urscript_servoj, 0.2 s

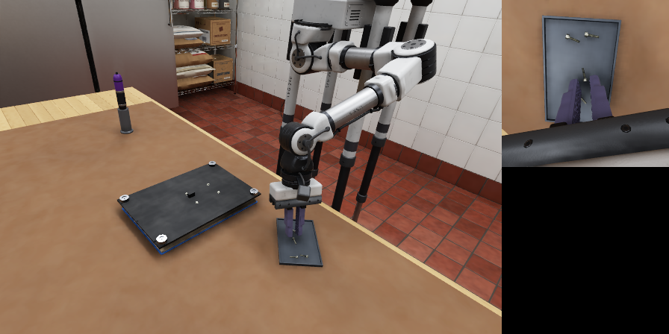R joints -86 102 111 107 100 65 94, 647 334 29, 11 21 -97, 89 -45 0, 14. Torso joints 604. Base. Camera 1101 641 529, -59 -61 -52, -74 67 6
servoj([-1.5078, 1.7725, 1.9360, 1.8661, 1.7391, 1.1416, 1.6327])
rq_move(223)
set_torso([0.604])
set_base([0.000, 0.000, 0.0000])

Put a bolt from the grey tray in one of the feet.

servoj([-1.5042, 1.7664, 1.9426, 1.8601, 1.7452, 1.1375, 1.6325])
set_base([0.000, 0.000, 0.0001])
